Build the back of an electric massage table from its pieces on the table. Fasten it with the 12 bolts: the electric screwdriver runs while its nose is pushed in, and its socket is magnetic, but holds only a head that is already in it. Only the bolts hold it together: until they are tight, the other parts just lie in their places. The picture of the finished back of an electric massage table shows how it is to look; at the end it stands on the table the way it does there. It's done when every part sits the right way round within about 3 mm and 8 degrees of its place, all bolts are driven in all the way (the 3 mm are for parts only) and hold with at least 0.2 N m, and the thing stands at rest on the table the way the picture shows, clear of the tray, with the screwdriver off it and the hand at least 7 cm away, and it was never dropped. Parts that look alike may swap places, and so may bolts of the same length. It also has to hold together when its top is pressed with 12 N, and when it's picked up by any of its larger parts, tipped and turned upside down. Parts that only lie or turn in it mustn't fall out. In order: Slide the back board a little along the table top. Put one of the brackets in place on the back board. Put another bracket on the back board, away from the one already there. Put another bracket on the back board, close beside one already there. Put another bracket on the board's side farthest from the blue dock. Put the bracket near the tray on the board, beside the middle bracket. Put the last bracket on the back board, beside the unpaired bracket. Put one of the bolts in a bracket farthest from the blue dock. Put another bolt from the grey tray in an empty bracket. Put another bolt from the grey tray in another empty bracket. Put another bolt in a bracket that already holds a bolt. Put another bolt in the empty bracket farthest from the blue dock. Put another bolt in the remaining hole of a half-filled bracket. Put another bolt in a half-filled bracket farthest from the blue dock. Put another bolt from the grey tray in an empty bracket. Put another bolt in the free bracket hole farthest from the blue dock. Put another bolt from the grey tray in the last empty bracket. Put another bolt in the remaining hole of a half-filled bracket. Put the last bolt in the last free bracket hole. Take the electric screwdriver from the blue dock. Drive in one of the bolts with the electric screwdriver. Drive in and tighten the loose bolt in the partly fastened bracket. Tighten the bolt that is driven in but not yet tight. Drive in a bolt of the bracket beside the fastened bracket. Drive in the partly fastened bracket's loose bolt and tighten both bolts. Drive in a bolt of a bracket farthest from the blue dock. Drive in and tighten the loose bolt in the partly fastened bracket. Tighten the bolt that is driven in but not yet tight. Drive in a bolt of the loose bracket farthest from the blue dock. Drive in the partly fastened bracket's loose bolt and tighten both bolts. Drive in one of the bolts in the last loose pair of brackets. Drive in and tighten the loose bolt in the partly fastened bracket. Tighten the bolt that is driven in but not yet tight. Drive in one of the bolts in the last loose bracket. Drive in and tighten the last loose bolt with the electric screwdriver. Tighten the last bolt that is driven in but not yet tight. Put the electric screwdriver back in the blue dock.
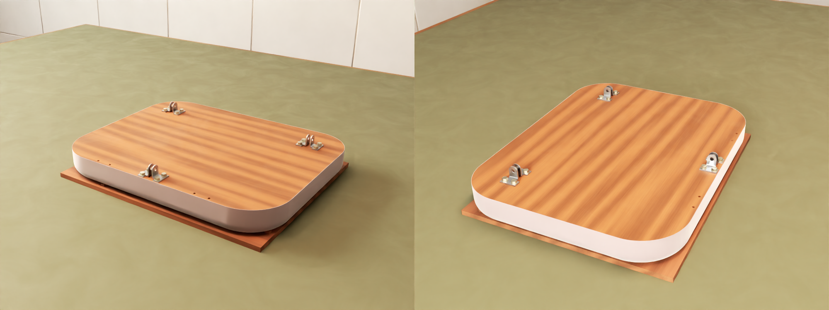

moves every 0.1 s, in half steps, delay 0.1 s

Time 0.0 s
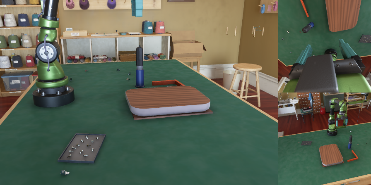C518 R498506528500600500516500401094e423462513

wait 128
R500492500
R501480499500500500476
R505470488
R511464475500500497500
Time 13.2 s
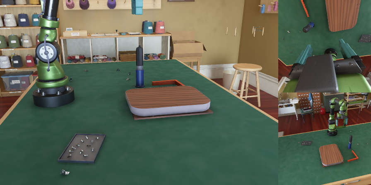C518 R498502527500600500516500401094e424462513

R530466455502500491500
R552474436503500484500
R573492431503500479500
R584508436503498473500
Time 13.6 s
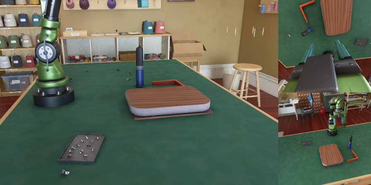C518 R508497515510599502516501401070e429463511

R589524440504498471500
R589534446504500474500
R588546459503500481500
R588554471502500489500
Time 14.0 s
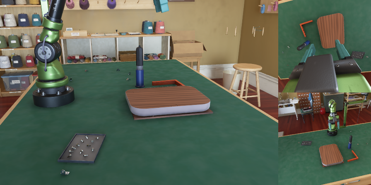C518 R527504504527596505517501401070e436466508

R581562476500500497500
R574568475499500501500
R570576477499500504500
R564580480498500509500
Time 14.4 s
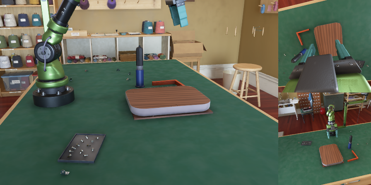C518 R543518499526596505517500401070e452475506

R562584485499500510500
R562584491498500509500
R561588495498500509500
R557594500499500507500
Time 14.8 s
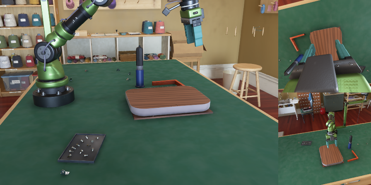C518 R557536496518598503517500401070e470492504

R550598502499500504500
R545596503
R537594507499500501500
R527592508
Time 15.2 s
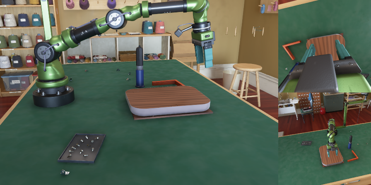C518 R566557497515599503517500401070e481513503

R522580509501500499500
R517566508
R513554506500500497500
R510542507
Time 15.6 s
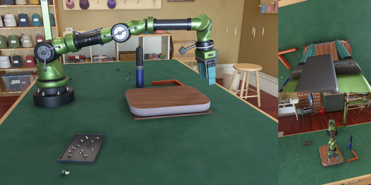C518 R569572499516599503517500401070e483521504

R509530505
R507526504
R504516501
hold
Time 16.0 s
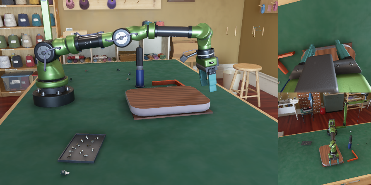C518 R571578499517599503517500401070e484526504

hold
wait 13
R500502500
R499510501
R499518501
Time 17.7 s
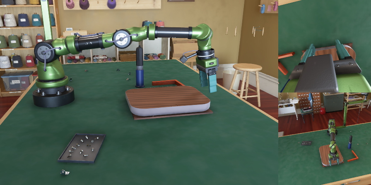C518 R571578499517599503517500401070e484525504

R501524501
R501528501
R499530501
R494526500
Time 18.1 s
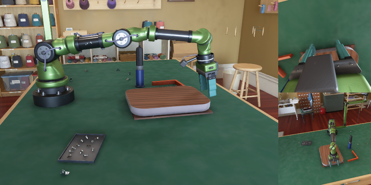C518 R571583500517599503517500401070e484525504

R486518498
R477510496
R471502496
R467502495
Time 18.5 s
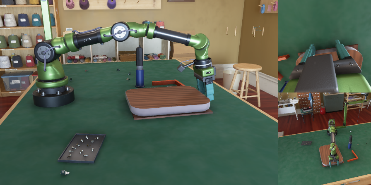C518 R568587499517598503517500401070e481514504

R466500490
R468500490
R471500493
R474500496
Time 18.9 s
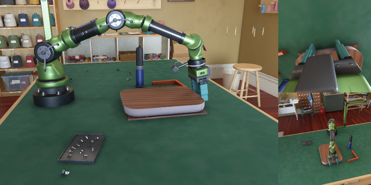C518 R562587498518598503517500401070e477505503

R477500496
R478500494
R483500495
hold
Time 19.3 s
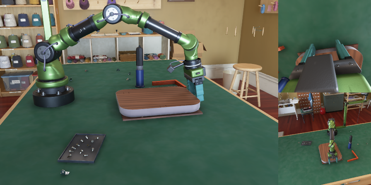C518 R557587498518598503517500401070e475501502

R500496497
R504496498
R504496498
hold
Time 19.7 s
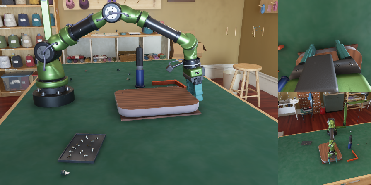C518 R558586497517599503517500401070e476502502

hold
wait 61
R500496500
R503488500
R504480504500500500460
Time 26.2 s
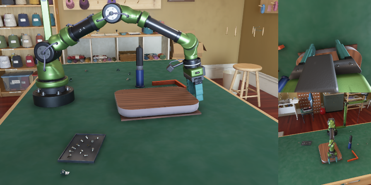C518 R558585497517599503517500401070e475501502

R509472517500500500460
R519466533500500500460
R528468555
R534472573500500500460
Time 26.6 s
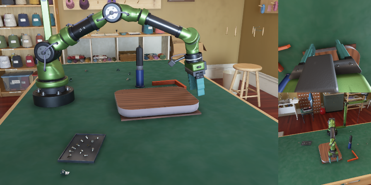C518 R561579502517599503517500401060e477503506

R532472590
R525472598
R517476601
R508480602
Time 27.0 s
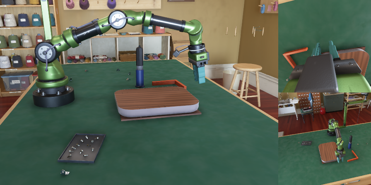C518 R567573522517599503517500401028e480511517

R498482603
R488484605
R476488605500500503500
R464492602499500504500
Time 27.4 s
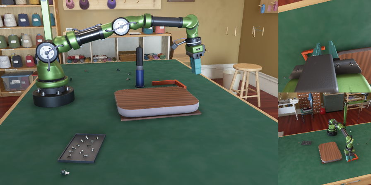C518 R565570544516599503517500401028e480516528

R456496600500500506500
R450496597499500507500
R445496591499500510500
R438500584499500510500
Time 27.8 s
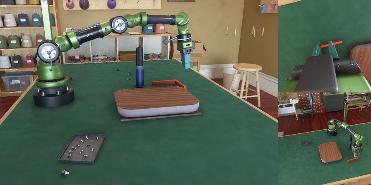C518 R556568565512599502517500401028e476515538

R432502576499500510500
R423502571499500510500
R417506565499500510500
R411508560498500509500
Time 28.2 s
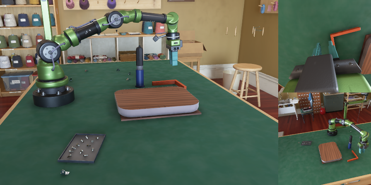C518 R540569581505600501517500401028e468505546

R405510549499500507500
R401508538500500506500
R399512528
R399516519
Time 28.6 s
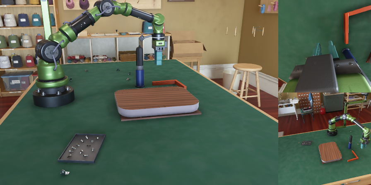C518 R520571591500600500517500401028e457492548

R406518509499500501500
R415516502
R426516495
R439516493
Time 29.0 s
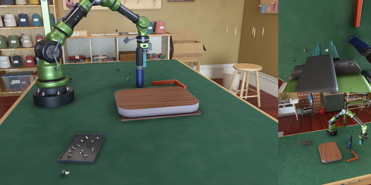C518 R501574593500600500517500401028e447482547

R453516490
R467514486
R477514490
R485512492
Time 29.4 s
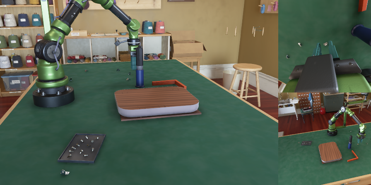C518 R491578591500600500516500401028e443479546

R493506496
R499502499
hold
hold
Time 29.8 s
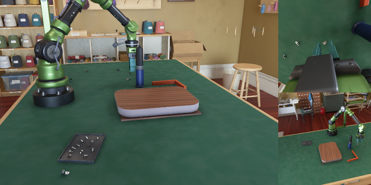C518 R490579590500600500517500401028e443479546

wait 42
R500496500
R500488500
R499480499500496500500
R494476500500486500500
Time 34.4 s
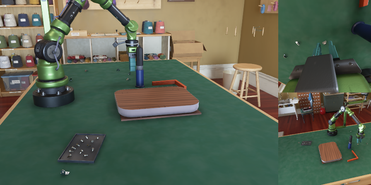C518 R490577590500600500517500401028e442478545

R490486502500476500500
R482512502500468500500
R480536501500464500500
R486544501500472500500
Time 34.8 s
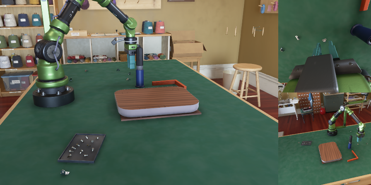C518 R487577590500600500535500406028e442477544

R493538502500484500500
R499530501500492500500
R501522501500496500500
hold
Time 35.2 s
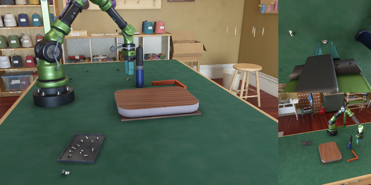C518 R486585590500600500546500411028e444480546

R500502500
hold
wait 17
R500502500
R500506500
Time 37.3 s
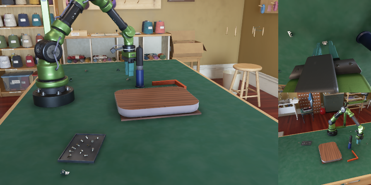C518 R486586590500600500546500411028e444480546

R501510501
R500512503500502500500
R501512501
R500512500500502500500
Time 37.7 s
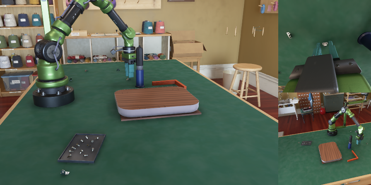C518 R486588591500600500545500411028e445481547

R500510500
R500510500
R500510500
R500508500
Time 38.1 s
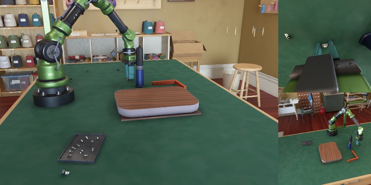C518 R486590591500600500545500411028e446482548

R500506500
R500504500
hold
R500502500
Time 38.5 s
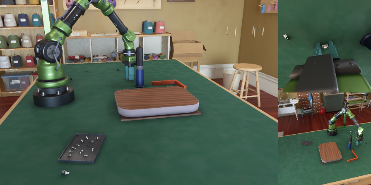C518 R486591591500600500545500411028e446483548

R500502500
hold
R499500499500500500494
hold
R500500500
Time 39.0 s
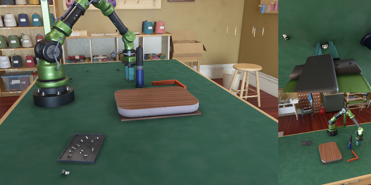C518 R486591591500600500545500411028e446483548

R501500501500500500504
R501500501500500500504
R500500500500500500504
R500500500500500500504
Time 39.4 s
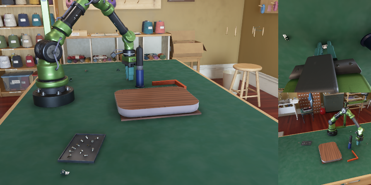C518 R486591591500600500545500411019e446483548

hold
R500500500
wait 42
R500492500
R503482500
R514476502500498500500
R530474508500496500500
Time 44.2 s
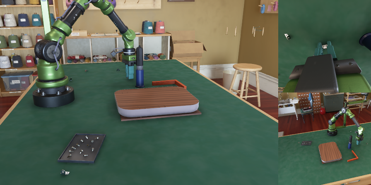C518 R488588591500600500545500411019e446482547

R555474514500494500500
R579476517500492500500
R597478515500490500500
R605478512500488500500
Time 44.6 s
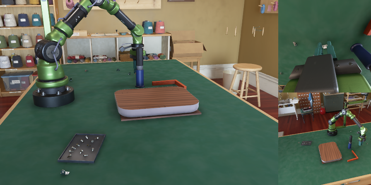C518 R503583594500600500550500414019e453488548

R607480507501486499500
R602480506501486499500
R589482502501488499500
R579484496501488499500
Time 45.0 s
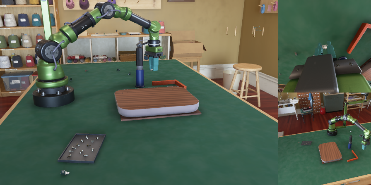C518 R524579595499600500558500419019e464503550

R572484489501488499500
R566482463499484499500
R562478437499478499500
R554478422501476499500
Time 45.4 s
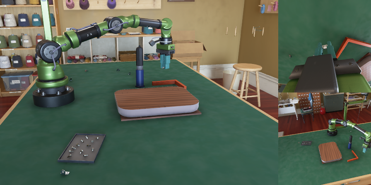C518 R538575587500600500568500427019e472518548

R544480416500474500500
R542478411500474500500
R542480406500474500500
R538486405500474500500
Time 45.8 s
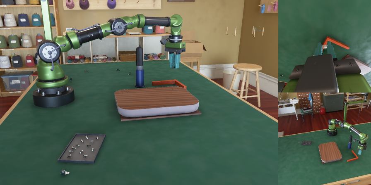C518 R548571568500600500581500441019e476516538

R530490404500474500500
R527494401499476499500
R527496401499478499500
R525498401500480500500
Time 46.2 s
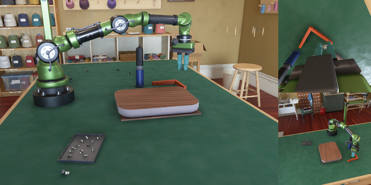C518 R554569547500600500590500457019e479513528

R522500398500480500500
R517502397499482501500
R514504397499486501500
R512508395500490500500
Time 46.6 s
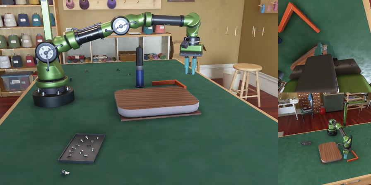C518 R558569525499600500595501469019e481515517

R510514393500492500500
R507516393499494499500
R500518392499496499500
R484514402
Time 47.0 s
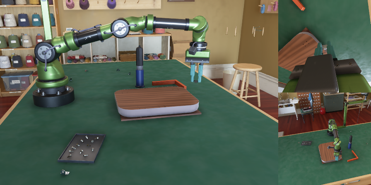C518 R559573502500600500596500473019e481515506

R464512414
R448510429
R439510439
R439510451
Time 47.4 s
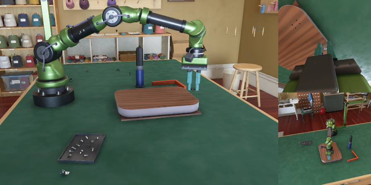C518 R549575486501600500596499474019e474500496

R445512459
R456512468e475470474
R465510476
R472510483
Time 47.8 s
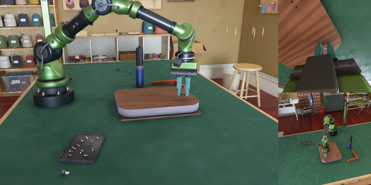C518 R540578479500600500596500473019e468492491

R478512488
R485512492
R493514496
R499512499
